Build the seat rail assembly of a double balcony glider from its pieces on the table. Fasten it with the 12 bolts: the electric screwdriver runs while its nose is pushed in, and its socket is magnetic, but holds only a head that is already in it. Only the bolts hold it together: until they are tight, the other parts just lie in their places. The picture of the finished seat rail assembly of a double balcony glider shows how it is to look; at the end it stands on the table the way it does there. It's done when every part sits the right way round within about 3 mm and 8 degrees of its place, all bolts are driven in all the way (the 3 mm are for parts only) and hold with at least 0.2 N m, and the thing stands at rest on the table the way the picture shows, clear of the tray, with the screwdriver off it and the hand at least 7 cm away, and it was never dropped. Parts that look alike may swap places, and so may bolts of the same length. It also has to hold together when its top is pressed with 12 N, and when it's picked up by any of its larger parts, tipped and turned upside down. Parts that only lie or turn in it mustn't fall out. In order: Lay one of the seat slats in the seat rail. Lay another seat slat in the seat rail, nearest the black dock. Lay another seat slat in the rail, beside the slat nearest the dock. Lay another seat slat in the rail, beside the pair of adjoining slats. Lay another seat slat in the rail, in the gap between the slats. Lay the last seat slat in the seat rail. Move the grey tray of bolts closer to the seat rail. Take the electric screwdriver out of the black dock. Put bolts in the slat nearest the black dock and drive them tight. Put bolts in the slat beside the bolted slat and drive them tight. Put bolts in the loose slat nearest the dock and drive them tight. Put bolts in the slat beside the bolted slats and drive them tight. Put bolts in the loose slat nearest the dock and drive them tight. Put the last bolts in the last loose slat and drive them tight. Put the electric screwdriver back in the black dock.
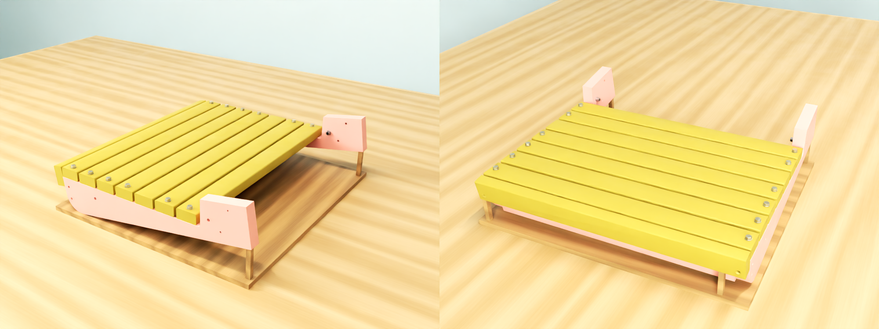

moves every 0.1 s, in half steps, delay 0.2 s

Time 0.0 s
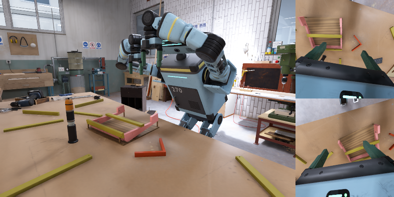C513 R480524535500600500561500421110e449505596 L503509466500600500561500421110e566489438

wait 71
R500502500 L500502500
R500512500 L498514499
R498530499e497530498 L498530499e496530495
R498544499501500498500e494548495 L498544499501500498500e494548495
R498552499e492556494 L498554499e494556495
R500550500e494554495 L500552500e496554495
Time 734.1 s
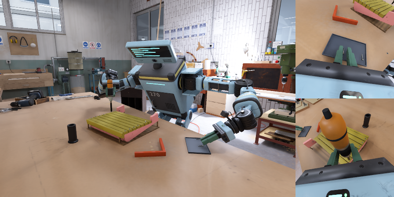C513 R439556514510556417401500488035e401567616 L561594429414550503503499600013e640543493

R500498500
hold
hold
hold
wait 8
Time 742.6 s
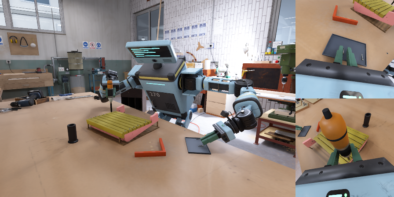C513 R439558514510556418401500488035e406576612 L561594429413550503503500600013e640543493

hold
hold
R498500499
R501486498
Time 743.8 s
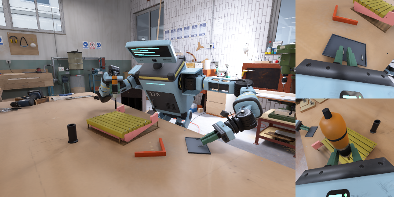C513 R453549503520556420403500476035e411571590 L561594429414550503503499600013e640542493

R587496433499478502500
R588496434500478500500
R586496437498478499500
R587498436498478499500
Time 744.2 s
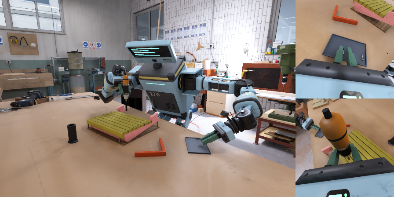C513 R473548488533557424408500460035e422568574 L561594429414550503503499600013e640542493

R584502436498480499500
R576504440498482499500
R562506449498484499500
R540508468498490499500
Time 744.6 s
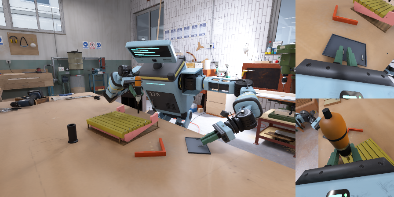C513 R491549474545556431416500446035e434564561 L561594429414550503503499600013e640542493

R523510483498494499500
R509510494
R502510501
R499508502
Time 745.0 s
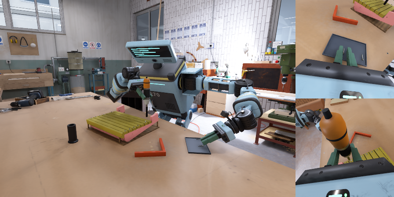C513 R500551467550556434420500440035e439564558 L561594429414550503503499600013e640542493

R497506500
R499504502
R499504502
R499504502
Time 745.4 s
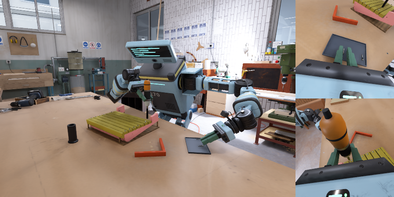C513 R499553467550556434420500440035e438565559 L561594429414550503503499600013e640542493

R499504502
hold
hold
hold
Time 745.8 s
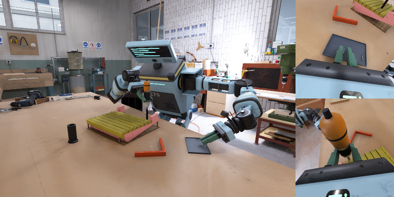C513 R499554468550556434420500440035e438566559 L561594429414550503503499600013e640542493

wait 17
R497500500
R491502498
R488504496
R490502497
R494502498
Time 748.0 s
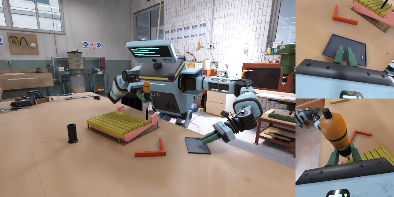C513 R498555467550556434420500440035e438566560 L561594429414550503503499600013e640542493

hold
R498502499
R500504500
hold
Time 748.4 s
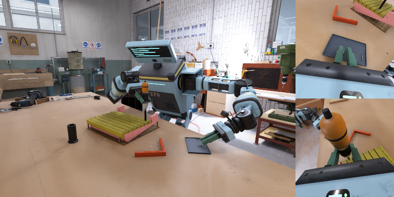C513 R497555467550556434420500440035e438566560 L561594429414550503503499600013e640542493

hold
hold
hold
hold
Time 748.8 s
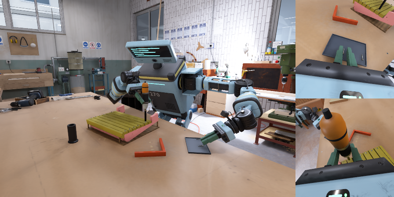C513 R497556467550556434420500440035e438567560 L561594429414550503503499600013e640542493

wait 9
R499502502
R499506502
R500508503
R502512501
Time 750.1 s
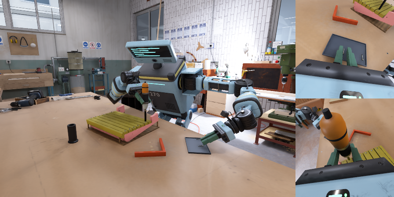C513 R497556467550556433420500440035e437567560 L561594429414550503503499600013e640542493

hold
hold
hold
hold
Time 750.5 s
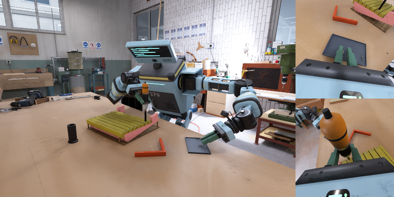C513 R497557467550555433420499440035e437567561 L561594429414550503503500600013e640542493

R500504497
R500502497
hold
hold
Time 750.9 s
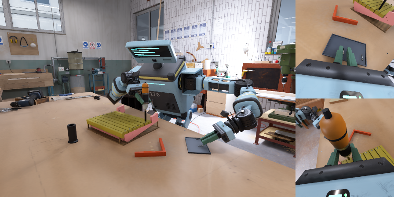C513 R497556467550556433420500440035e437567560 L561594429414550503503500600013e640542493

hold
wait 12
R498504499
R497502498
R498502496
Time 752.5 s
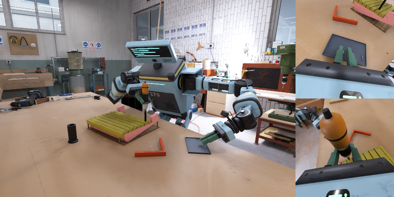C513 R497556467550556433420500440035e437567560 L561594429414550503503500600013e640542493

hold
R501502498
R504500498
R504500501
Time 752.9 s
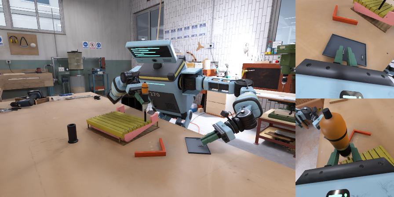C513 R497556466550556434420500440035e438567560 L561594429414550503503500600013e640542493

R503500502
R502500504
R502500504
R499500504
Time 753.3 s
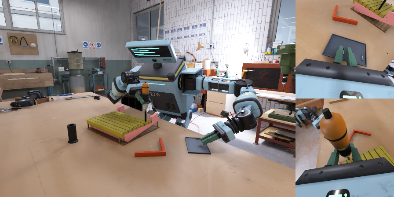C513 R497556467550556433420500440035e438567560 L561594429414550503503499600013e640542493

R498500503
R496500502
R496500499
R497500498
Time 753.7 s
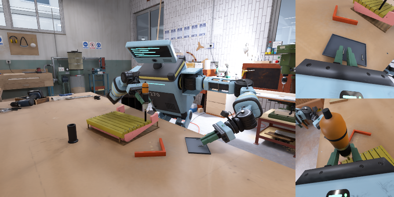C513 R497556467550555433420500440035e437567560 L561594429414550503503499600013e640542493

R498500496
hold
R501500498
R504500498
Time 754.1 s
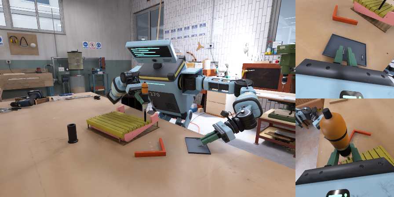C513 R497556467550556434420500440035e437567560 L561594429414550503503499600013e640542493

hold
R504500501
R503500502
R500500503
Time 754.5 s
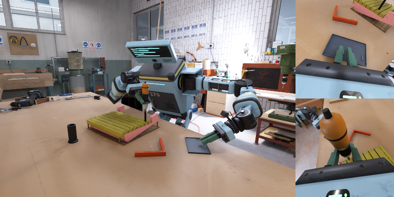C513 R497556466550556434420500440035e438566560 L561594429414550503503499600013e640542493

R499500504
R498500503
R497500500
R497500498
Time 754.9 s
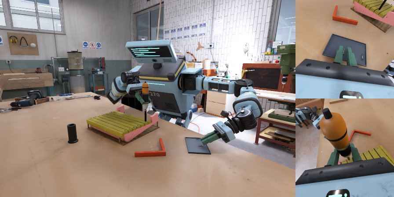C513 R497556467550556433420500440035e437567560 L561594429414550503503499600013e640542493

hold
R500500497
R501500498
R503500500
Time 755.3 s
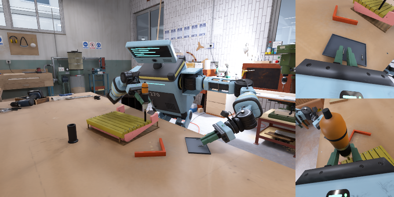C513 R497556466550556434420500440035e437567560 L561594429414550503503499600013e640542493

R503500502
hold
R500500503
R499500502
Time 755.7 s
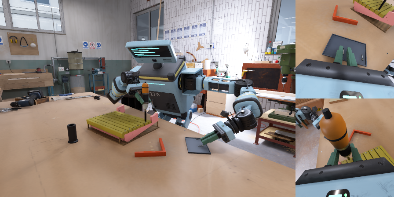C513 R497556467550556433420500440035e438567560 L561594429414550503503499600013e640542493

R497500500
hold
R498500499
hold
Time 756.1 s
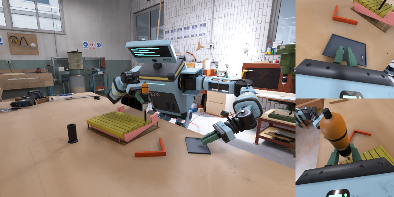C513 R497556467550556433420500440035e437567560 L561594429414550503503499600013e640542493

hold
R502500501
hold
hold
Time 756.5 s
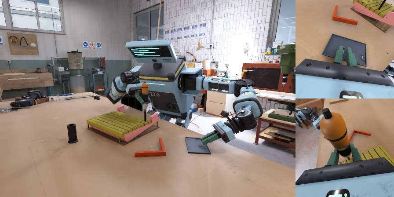C513 R497556467550556433420500440035e437567560 L561594429414550503503499600013e640542493

hold
Re471464505
hold
R497502500
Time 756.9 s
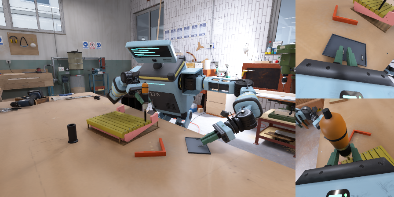C513 R497556467550556433420500440035e435564561 L561594429414550503503499600013e640543493

R500506500
R500508500
R500508500
hold
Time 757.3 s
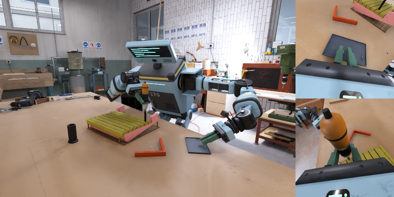C513 R497557467550555433420500440035e434563561 L561594429414550503503500600013e640543493

hold
R500508500
hold
R501508498
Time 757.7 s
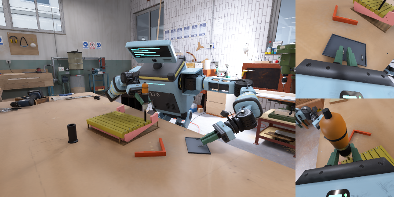C513 R497557467550555433420500440035e434563561 L561594429414550503503500600013e640543493

R501508498
hold
R500508500
hold
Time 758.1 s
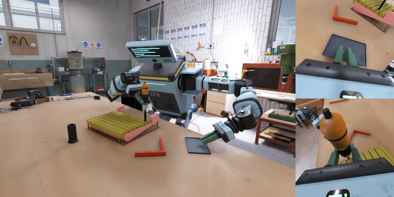C513 R497557467550555433420500440035e434563561 L561594429414550503503500600013e640543493

hold
R501508498
hold
hold
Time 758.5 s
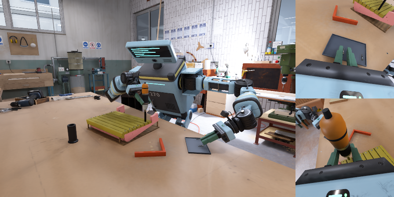C513 R497557467550555433420500440035e434563561 L561594429414550503503500600013e640543493

R500508500
hold
hold
R501508498
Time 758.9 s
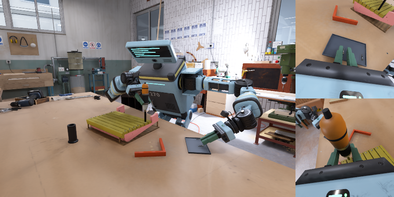C513 R497557467550555433420500440035e433563561 L561594429414550503503500600013e640543493

hold
hold
hold
hold
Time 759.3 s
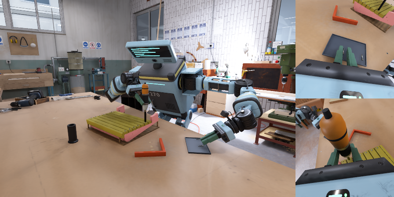C513 R497558467550555433420500440035e434563561 L561594429414550503503500600013e640543493

Re496494502
hold
R500508500
hold
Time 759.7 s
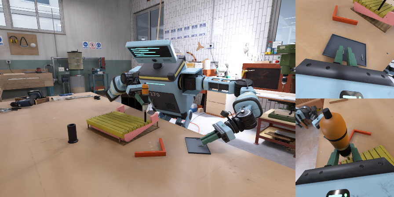C513 R497557467550555433420500440035e433562562 L561594429413550503503500600013e640542493

hold
R501510498
hold
hold
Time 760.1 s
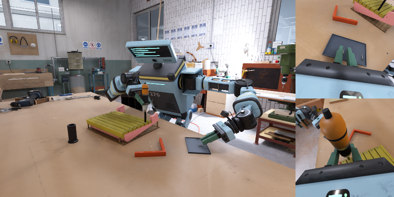C513 R497558467550555433420500440035e433562562 L561594429414550503503500600013e640542493

hold
R500510500
hold
hold
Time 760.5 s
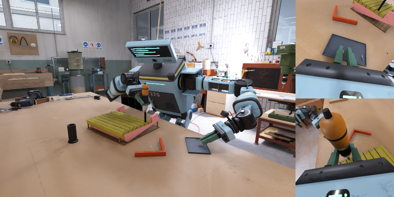C513 R497558467550555433420500440035e433563562 L561594429414550503503500600013e640542493

hold
R501510498
hold
hold
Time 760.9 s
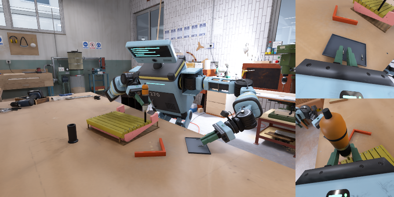C513 R497558467550555433420500440035e433563562 L561594429414550503503500600013e640542493

R500510500
hold
hold
R501510498
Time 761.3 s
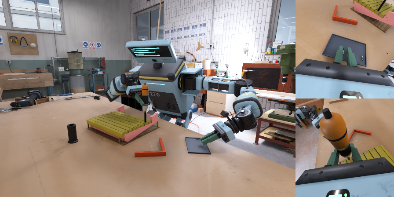C513 R497559467550555433420499440035e433563562 L561594429414550503503500600013e640542493

hold
hold
R500510500
hold
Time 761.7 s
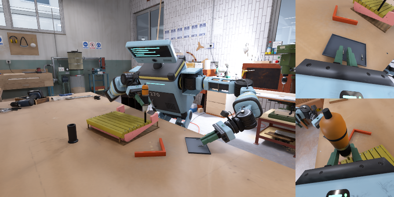C513 R497559467550555433420499440035e433563562 L561594429414550503503500600013e640542493

hold
hold
hold
hold
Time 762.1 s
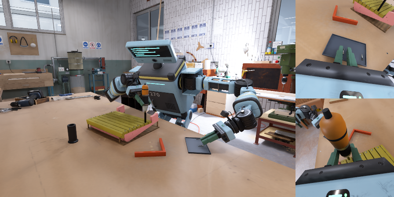C513 R497559467550555433420499440035e433563562 L561594429414550503503500600013e640542493

hold
hold
R501510498
hold
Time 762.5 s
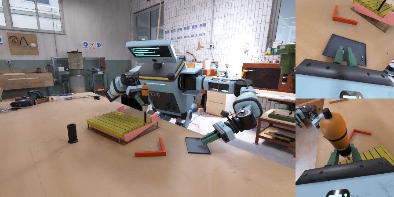C513 R497559467550555433420499440035e433563562 L561594429414550503503500600013e640542493

R500498500
R499482502
R494472505
R489460511500502500500
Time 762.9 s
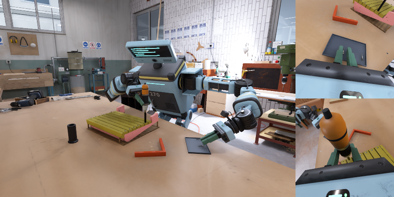C513 R497558467550556433420500440035e433562562 L561594429414550503503499600013e640542493

R471464525500508500500
R449474537500514500500
R432480546500516500500
R424488553500518500500
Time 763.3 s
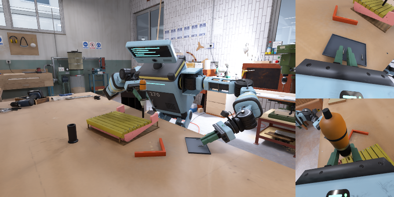C513 R491551472546556431417500445035e428559565 L561594429413550503503499600013e640542493

R422492559500520500500
R421494563501520498500
R420496565501520498500
R420502565502520501500
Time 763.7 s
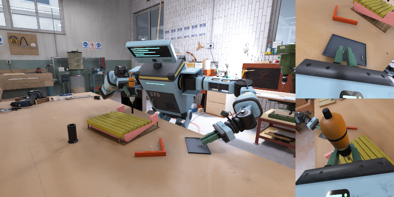C513 R474549484536556425410500457035e416561577 L561594429413550503503499600013e640542493

R420502565502520501500
R419500566500520500500e455500582
R419500566500520500500
R419500564501520498500
